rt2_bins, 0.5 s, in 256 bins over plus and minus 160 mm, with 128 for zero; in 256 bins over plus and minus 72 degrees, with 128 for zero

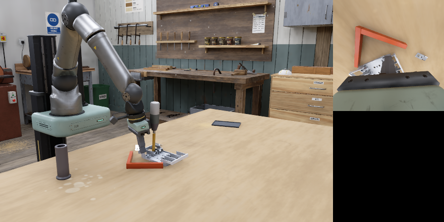R 534 -1 39, 7 15 -99, -90 43 0, 0. Base. Camera 1281 -792 430, -61 76 -22, 78 62 0

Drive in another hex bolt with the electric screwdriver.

0 128 129 126 120 132 128 255 128 128 128
